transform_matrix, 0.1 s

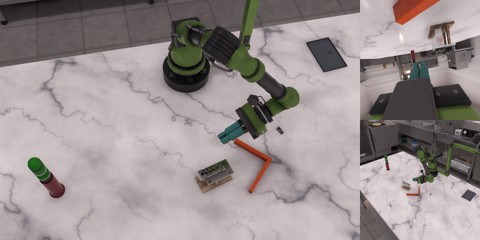R 334 45 100, 23 -89 -39, 97 25 0, 6. Camera 816 -187 1096, -49 10 -86, 20 98 0
matrix: -0.100 0.969 0.228 0.334 0.379 0.249 -0.891 0.045 -0.920 -0.002 -0.392 0.100; gripper: 0.006

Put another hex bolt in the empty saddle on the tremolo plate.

matrix: -0.100 0.969 0.228 0.337 0.379 0.249 -0.891 0.043 -0.920 -0.003 -0.392 0.099; gripper: 0.000
